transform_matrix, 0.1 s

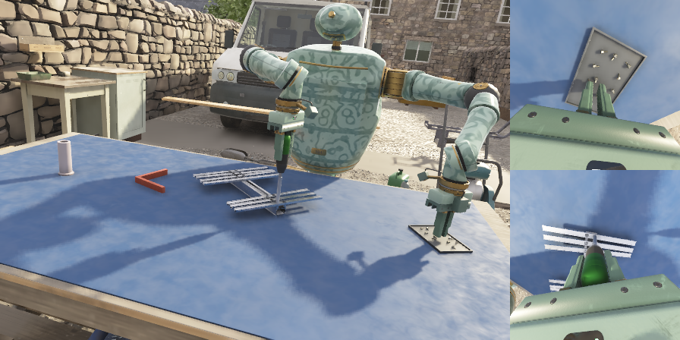R 616 -24 183, 0 1 -100, 96 -29 0, 34. L 543 421 28, 0 0 -100, -67 74 0, 10. Base. Camera 1591 231 457, -90 -31 -31, -35 93 9
right matrix: 0.286 0.958 0.002 0.616 0.958 -0.286 0.005 -0.024 0.006 0.000 -1.000 0.183; gripper: 0.034
left matrix: -0.742 -0.671 0.000 0.543 -0.671 0.742 -0.002 0.421 0.002 -0.001 -1.000 0.028; gripper: 0.010
base: 0.000 0.000 0.000

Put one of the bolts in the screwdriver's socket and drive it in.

right matrix: 0.286 0.958 0.001 0.617 0.958 -0.286 0.003 -0.024 0.003 0.000 -1.000 0.183; gripper: 0.024
left matrix: -0.741 -0.671 -0.001 0.543 -0.671 0.741 -0.002 0.421 0.002 -0.001 -1.000 0.029
